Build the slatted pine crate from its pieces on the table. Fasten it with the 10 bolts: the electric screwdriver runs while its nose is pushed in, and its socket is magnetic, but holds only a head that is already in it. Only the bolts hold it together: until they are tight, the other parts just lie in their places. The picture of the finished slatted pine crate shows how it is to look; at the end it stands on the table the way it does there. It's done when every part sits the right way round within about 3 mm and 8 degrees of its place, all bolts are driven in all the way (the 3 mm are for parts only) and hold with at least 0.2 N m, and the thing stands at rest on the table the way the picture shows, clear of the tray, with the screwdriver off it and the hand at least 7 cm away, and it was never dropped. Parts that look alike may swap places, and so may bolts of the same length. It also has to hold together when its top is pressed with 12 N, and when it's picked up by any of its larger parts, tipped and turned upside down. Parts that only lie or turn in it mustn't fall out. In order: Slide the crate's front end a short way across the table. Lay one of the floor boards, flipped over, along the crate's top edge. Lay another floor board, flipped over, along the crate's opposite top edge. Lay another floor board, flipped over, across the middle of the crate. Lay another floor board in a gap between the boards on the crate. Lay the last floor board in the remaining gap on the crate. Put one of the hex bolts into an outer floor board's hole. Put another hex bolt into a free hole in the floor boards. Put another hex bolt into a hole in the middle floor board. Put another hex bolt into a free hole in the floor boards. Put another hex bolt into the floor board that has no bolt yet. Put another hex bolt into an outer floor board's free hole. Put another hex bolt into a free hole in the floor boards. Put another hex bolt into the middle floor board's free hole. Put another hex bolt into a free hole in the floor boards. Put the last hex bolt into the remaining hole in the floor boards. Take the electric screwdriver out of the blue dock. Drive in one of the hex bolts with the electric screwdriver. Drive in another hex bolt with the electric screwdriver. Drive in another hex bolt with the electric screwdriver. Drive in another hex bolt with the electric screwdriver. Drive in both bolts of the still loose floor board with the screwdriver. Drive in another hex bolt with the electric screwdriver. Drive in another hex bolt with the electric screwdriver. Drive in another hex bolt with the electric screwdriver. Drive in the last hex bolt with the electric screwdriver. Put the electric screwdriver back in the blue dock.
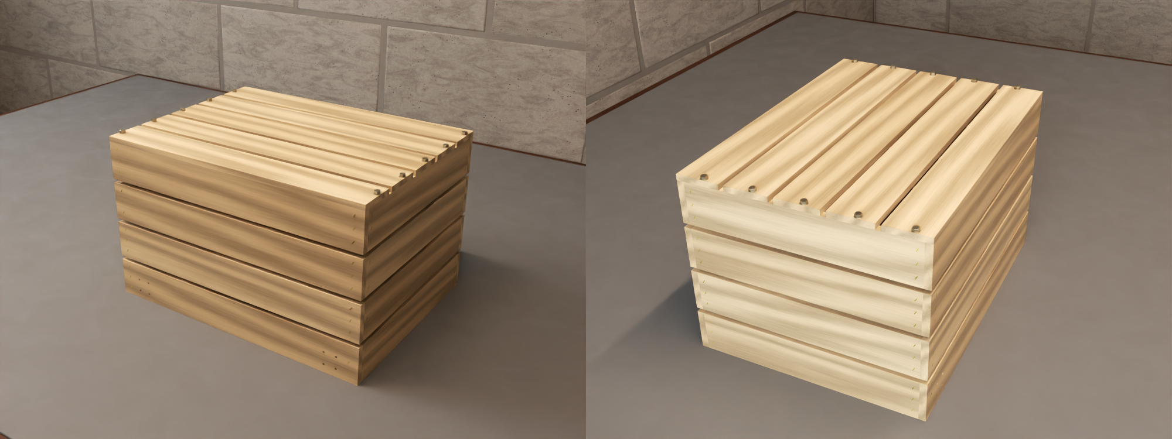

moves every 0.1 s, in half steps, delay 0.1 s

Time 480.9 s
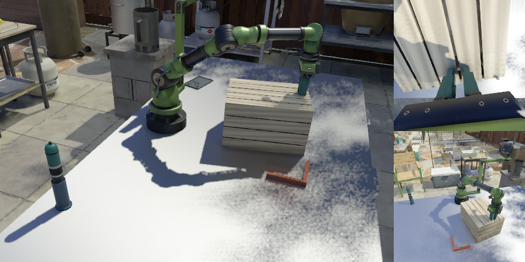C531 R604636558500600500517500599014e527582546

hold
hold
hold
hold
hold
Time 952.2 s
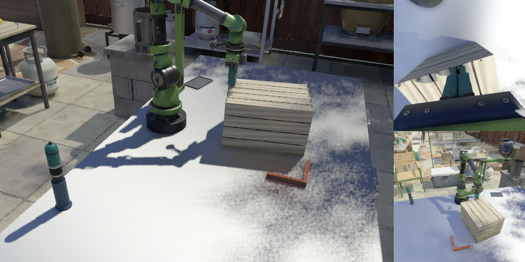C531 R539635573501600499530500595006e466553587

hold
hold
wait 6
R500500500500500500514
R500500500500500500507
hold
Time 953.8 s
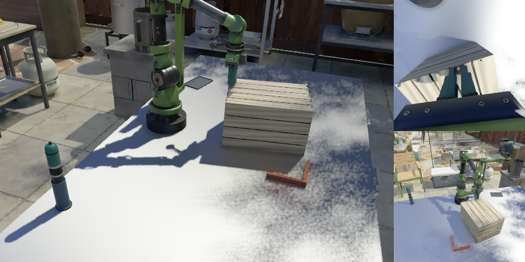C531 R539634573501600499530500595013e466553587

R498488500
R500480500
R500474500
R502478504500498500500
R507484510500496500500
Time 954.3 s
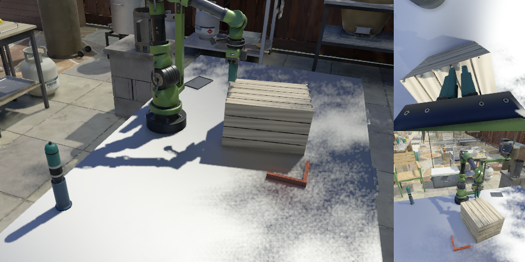C531 R539629573501600499530500596013e464553588

R515486525500490500500
R525486545500484500500
R534488566500478500500
R536492580500472500500
R531498588500468500500
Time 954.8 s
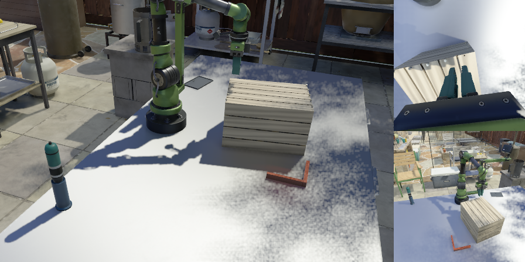C531 R545626585501600499516500599013e469552584

R523506593500470500500
R513512593502472500500
R507518594502472500500
R507530594500472500500
R505540594500474500500
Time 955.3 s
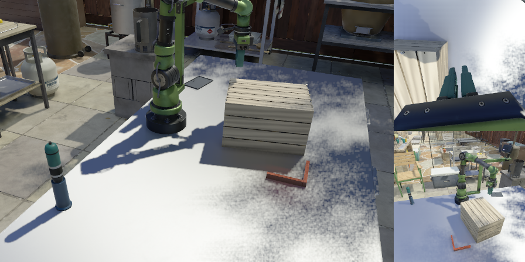C531 R549629610501600499488501599013e483552578

R497542594502474498500
R489540593502476500500
R483538589502476500500
R481540583502476500500
R478544579500478500500
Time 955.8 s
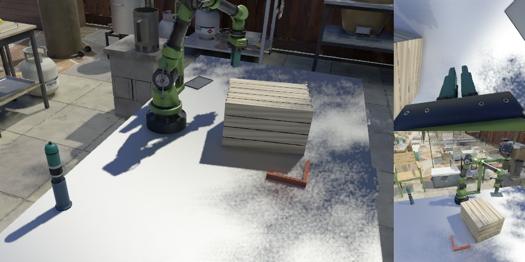C531 R545641637501600500463500593013e502557579

R474548580500478500503
R468546580502478500500
R462542580502478500500
R456538579502478498496
R454538579502478498495e533532552
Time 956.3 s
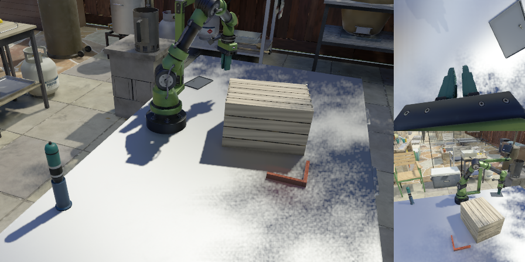C531 R537652657500600500446500584016e514564591

R452538577500478500500
R448540575500478500506
R442540571500480500500
R438538568502480500500
R433538562502480500500
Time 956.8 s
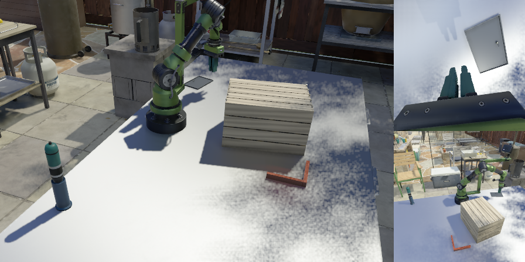C531 R520663679501600500429501571011e518574608

R431540556502480500500e503538556
R437542552500482500500e515550551
R446542545500486502500e519556545
R462538530500490502500e518548533
R477532517502492500500e517538519
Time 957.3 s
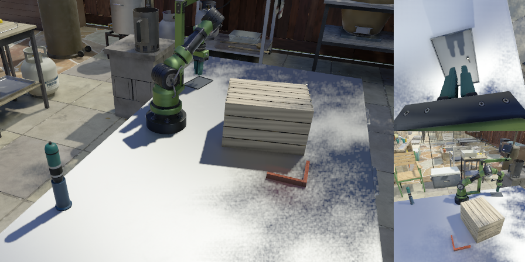C531 R505675691500600499420501559011e520587621

R490524509
R498516502e512518503
hold
R500502500
hold
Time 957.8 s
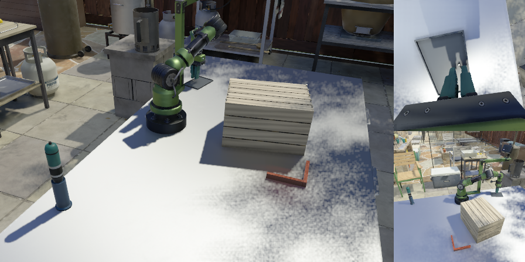C531 R504678692501600500418500558011e523591622

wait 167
R500498500
R500494500e506506498
R500488502
R500484502e506504496
R500476500
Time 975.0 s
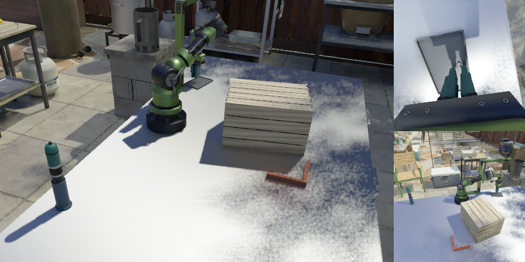C531 R504676692501600500418500558011e524591622

R500472500
R500478500500498500500
R500486500500494500505
R500488498500482500500
R502484498500470500500
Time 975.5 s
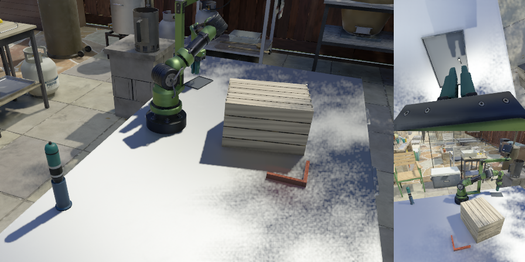C531 R504671692501600500416500555011e523589620

R502484500500458500500
R502484502500446500497e504502498
R502486500498440500500
R504488498500438500500
R502488500500436500500
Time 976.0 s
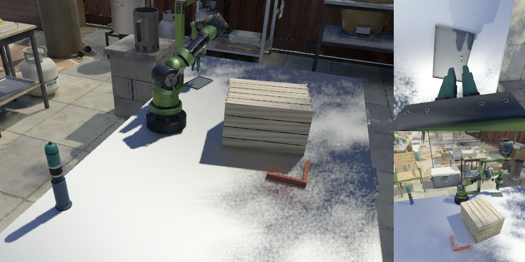C531 R504667692500600500401500512016e524588619

R504488500500436500500
R504490500500438500500e504504498
R504490500500438500500
R502490500500436500500
R500490500500436500500
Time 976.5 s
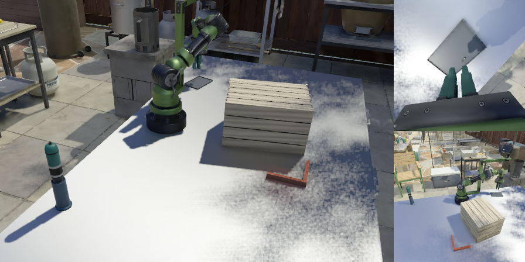C531 R505664692500600500411500454014e524588618

R500490500500444500500
R500490500500452500500
R502494500500464500500e504504498
R502496500500476500500
R500498500500488500500
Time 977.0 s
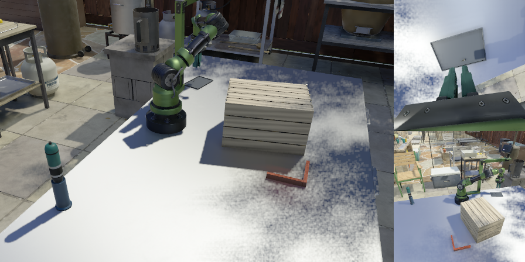C531 R505662692499600500441500419014e524588618

hold
hold
hold
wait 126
R500500500500498500500
R500502498500490500500
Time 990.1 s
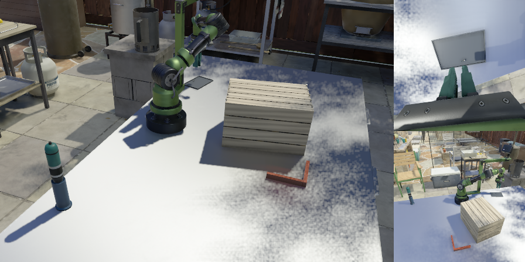C531 R505661692499600500443500418014e524588618

R498504498500480500500
R498506498500468500500
R496508498500456500500
R496510496500446500500
R494512496500442500500e508510500
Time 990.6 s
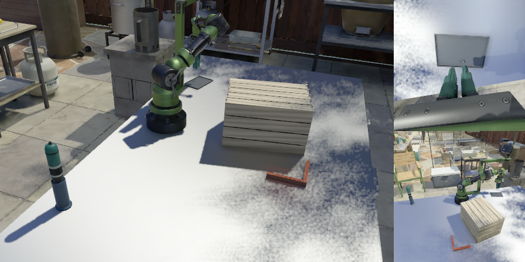C531 R504664691499600500479500402014e525589618

R496512496500440500500
R496512496500438500500
R496512494500438500500
R494514494500438500503e508508498
R496512494502438500500
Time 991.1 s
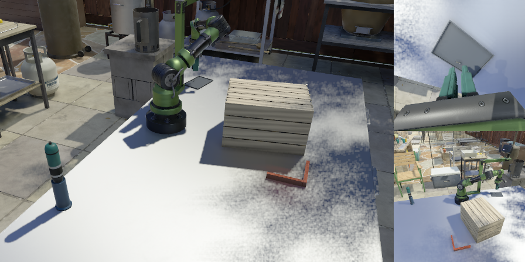C531 R503667690499600500536500407014e526591618

R496512494500438500500
R494512494500438500500
R494512496500438500495e506510500
R496510496500440500500
R496514494500442500500
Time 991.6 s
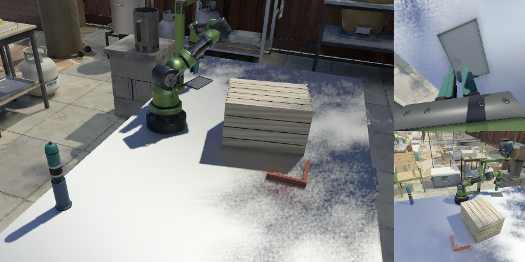C531 R501670688499600500578500437017e528593618

R496520496500448500505
R498526496500458500500
R498530498500472500500
R498528498500484500500e508520504
R498520498
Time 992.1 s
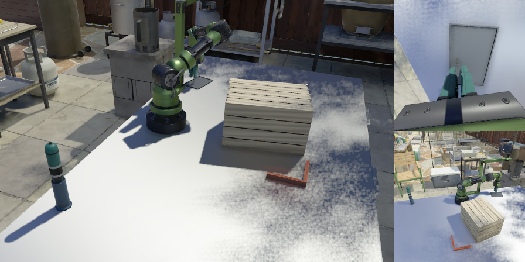C531 R501677688500600499594500467012e529596619

R500512500
hold
hold
R500500500
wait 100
R500502500500498500500
R500508500500496500500
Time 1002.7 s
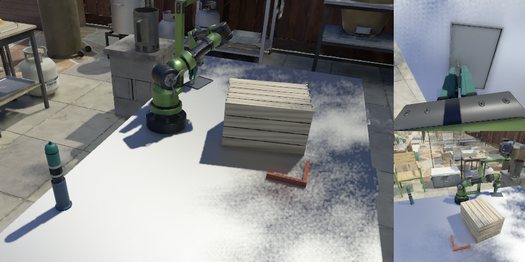C531 R501678687500600499594500467012e530597619

R502514498500496500500
R502520498500496500500
R502520498500496500500
R500516500
R500508500
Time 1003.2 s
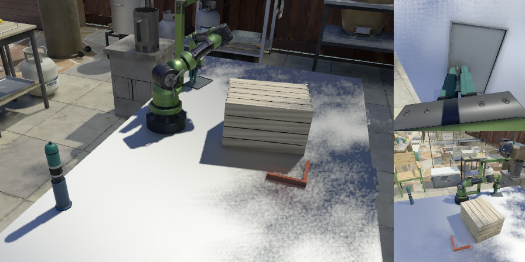C531 R501683687500600499596500471012e530599620

R500504500
R500504500500500500488
hold
hold
hold
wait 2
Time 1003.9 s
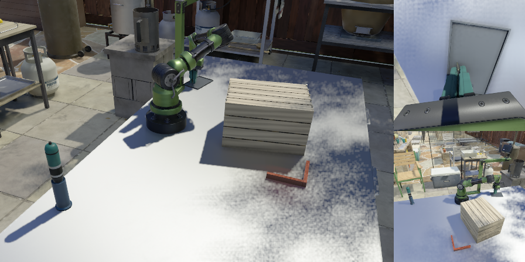C531 R501683687500600500596500471006e530599620

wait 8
R500502500
R500498500
R500492500
R500488500
R500482500
R500476500
R502476498
